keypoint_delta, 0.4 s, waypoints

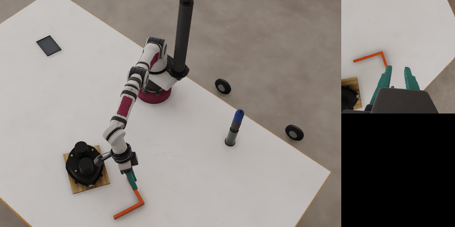R -38 1415 656, 26 93 -24, 13 -28 -95, 26. Camera 1655, 5 83 56, 100 -6 0

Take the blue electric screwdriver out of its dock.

R595474503495503516519498508
